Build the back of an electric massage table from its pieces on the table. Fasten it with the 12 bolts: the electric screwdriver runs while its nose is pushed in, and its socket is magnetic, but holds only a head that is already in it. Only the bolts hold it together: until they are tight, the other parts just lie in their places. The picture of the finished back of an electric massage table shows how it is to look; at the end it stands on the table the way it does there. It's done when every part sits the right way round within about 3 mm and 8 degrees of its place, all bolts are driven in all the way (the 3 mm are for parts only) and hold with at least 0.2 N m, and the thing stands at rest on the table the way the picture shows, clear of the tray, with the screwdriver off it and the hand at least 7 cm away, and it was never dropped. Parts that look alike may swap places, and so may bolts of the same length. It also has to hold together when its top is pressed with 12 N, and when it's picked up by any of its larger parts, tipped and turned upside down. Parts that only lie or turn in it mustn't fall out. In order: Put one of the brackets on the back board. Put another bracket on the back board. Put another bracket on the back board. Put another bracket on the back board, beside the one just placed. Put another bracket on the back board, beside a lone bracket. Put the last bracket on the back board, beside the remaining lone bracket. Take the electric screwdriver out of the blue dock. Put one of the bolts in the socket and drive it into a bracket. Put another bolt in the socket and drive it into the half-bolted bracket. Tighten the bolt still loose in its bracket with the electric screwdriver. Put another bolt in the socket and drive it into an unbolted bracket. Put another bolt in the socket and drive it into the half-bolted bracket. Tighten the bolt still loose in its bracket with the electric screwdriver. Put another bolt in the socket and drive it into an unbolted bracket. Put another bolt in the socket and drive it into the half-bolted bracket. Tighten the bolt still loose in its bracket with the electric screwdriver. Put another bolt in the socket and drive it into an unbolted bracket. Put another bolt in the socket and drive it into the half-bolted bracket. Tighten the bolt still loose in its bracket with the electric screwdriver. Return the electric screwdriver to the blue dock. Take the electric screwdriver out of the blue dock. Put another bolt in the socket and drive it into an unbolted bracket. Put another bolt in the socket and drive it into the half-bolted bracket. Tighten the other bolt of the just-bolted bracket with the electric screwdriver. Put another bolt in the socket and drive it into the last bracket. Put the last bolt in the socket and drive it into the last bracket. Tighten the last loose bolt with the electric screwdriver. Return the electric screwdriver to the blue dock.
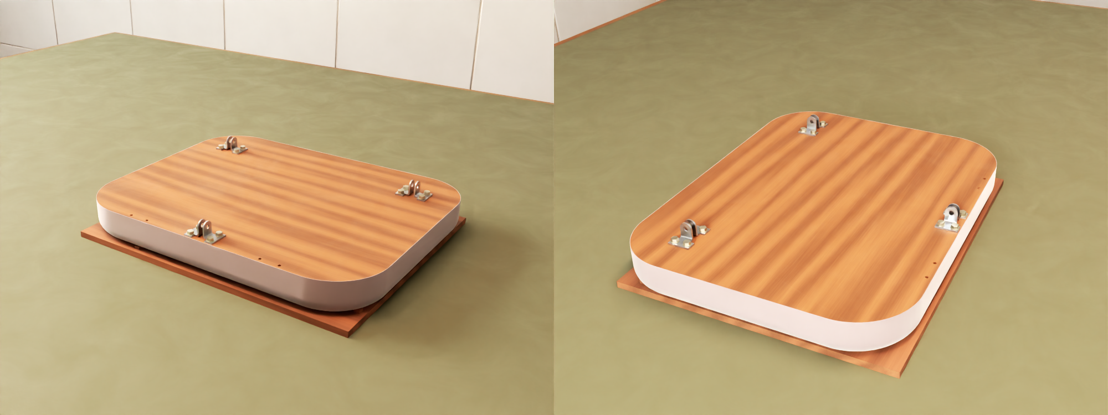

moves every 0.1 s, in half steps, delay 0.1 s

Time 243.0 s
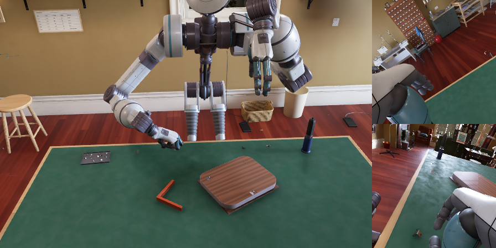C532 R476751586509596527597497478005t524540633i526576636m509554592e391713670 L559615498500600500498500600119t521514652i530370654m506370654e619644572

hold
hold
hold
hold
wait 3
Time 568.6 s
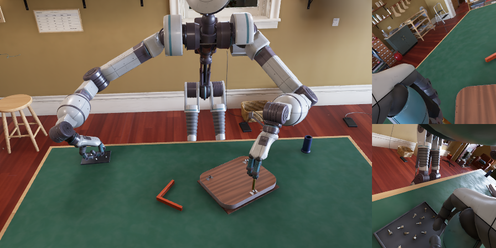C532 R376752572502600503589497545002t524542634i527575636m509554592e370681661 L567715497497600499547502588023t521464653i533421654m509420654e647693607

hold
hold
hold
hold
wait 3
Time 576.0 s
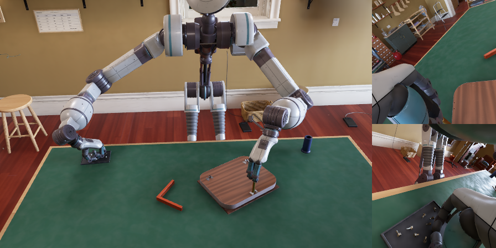C532 R376759576502600503588497547000t524548632i528568634m509555579e372686664 L568720498498600500547501588023t521464653i533421654m509420654e644699610

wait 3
Rt501503499
hold
hold
Ri500497498
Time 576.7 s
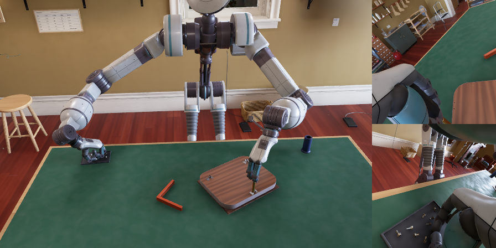C532 R376759576502600503588497547000t524548632i528568634m509556579e372686664 L568720498498600500547501588023t521464653i533421654m509420654e644699610

hold
hold
hold
hold
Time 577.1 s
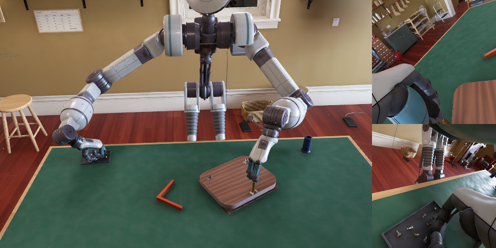C532 R376759576502600503588497548000t524548632i528568634m509556579e372686664 L568720498498600500547501588023t521464653i533421654m509420654e644699610

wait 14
Rt501503500
hold
hold
hold
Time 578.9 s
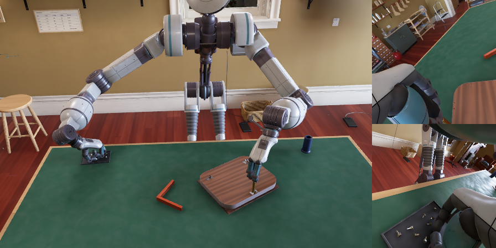C532 R376759576502600503588497548000t525548633i528569634m509556579e372686664 L568720498498600500547501588023t521464653i533421654m509420654e644699610

R500498500
R502492499i501496498
R504482499501504504500 L500500500
R508474498502512508500
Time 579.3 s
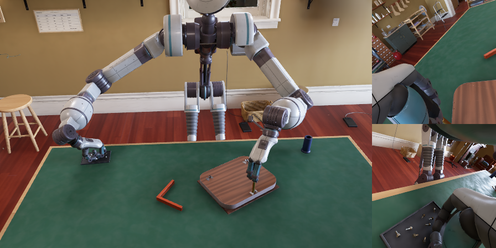C532 R376758576502600503588497547000t525548633i528569635m509556579e372686664 L568720498498600500547501588023t521464653i533421654m509420654e644699610

R515474494502522514500
R523478492501530518500 L500500500
R526484491501534518500
R526490491500536516500
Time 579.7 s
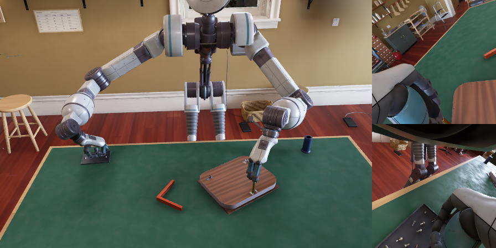C532 R379753575491599505594507532000t525548633i528569635m509556579e370684667 L568721498498600500547501588023t521464653i533421654m509420654e644699610

R526492489500536516500 L500500500
R525494487500538515500
R528494488497538513500 L501500502
R526496489494538510500 L501500502
